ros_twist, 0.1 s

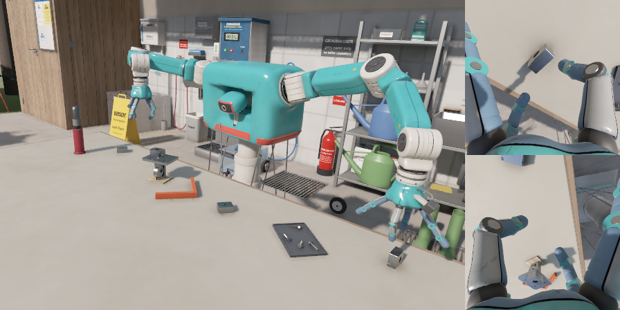R 395 -247 179, 0 1 -100, -58 81 1, 54, tips 0 -33 123, 96 0 109, 0 34 123, -96 0 108. L 280 766 83, 0 0 -100, 100 5 0, 57, tips 0 35 123, 95 0 110, 0 -35 123, -96 0 108. Base. Camera 1041 986 470, -66 -69 -31, -73 68 6

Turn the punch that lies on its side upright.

right_twist: {linear: {x: 0.000, y: 0.000, z: 0.000}, angular: {x: 0.00, y: 0.00, z: 0.00}}
right_gripper: {position: 0.054}
right_thumb: {thumb_x: 0.000, thumb_y: 0.000, thumb_z: 0.000}
right_index: {index_x: 0.000, index_y: 0.000, index_z: 0.000}
right_middle: {middle_x: 0.000, middle_y: 0.000, middle_z: 0.000}
right_ring: {ring_x: 0.000, ring_y: 0.000, ring_z: 0.000}
left_twist: {linear: {x: -0.003, y: 0.005, z: -0.035}, angular: {x: 0.03, y: -0.03, z: 0.00}}
left_gripper: {position: 0.057}
left_thumb: {thumb_x: 0.000, thumb_y: 0.000, thumb_z: 0.000}
left_index: {index_x: 0.000, index_y: 0.000, index_z: 0.000}
left_middle: {middle_x: 0.000, middle_y: 0.000, middle_z: 0.000}
left_ring: {ring_x: 0.000, ring_y: 0.000, ring_z: 0.000}
cmd_vel: {linear: {x: 0.000, y: 0.000}, angular: {z: 0.00}}
